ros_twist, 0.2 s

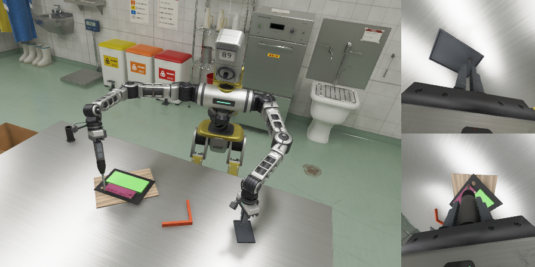R 493 -527 175, 34 22 -91, -65 -64 -40, 38. L 585 181 41, -1 2 -100, -86 -51 0, 9. Base. Camera 1436 53 986, -84 -10 -53, -17 98 9

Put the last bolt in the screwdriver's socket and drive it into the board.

right_twist: {linear: {x: -0.007, y: -0.008, z: 0.023}, angular: {x: 0.06, y: -0.04, z: -0.01}}
right_gripper: {position: 0.028}
left_twist: {linear: {x: 0.000, y: 0.000, z: 0.000}, angular: {x: 0.00, y: 0.00, z: 0.00}}
left_gripper: {position: 0.010}
cmd_vel: {linear: {x: 0.000, y: 0.000}, angular: {z: 0.00}}
